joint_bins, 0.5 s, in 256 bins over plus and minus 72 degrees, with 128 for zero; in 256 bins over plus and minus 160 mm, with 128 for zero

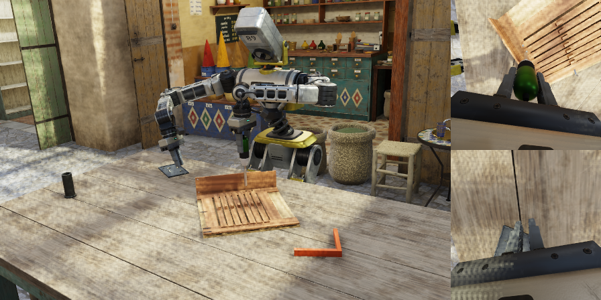R joints 66 56 -74 99 -90 77 -57, 441 -223 68, -3 29 -96, 99 11 1, 12. L joints 95 35 -88 96 94 -94 -28, 461 133 193, 1 0 -100, 100 0 1, 36. Torso joints 363. Base. Camera 1705 1019 677, -75 -59 -30, -60 80 -6

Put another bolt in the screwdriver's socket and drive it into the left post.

123 150 124 139 113 129 116 35 128 128 128 128 128 128 128 59 128 128 128 128
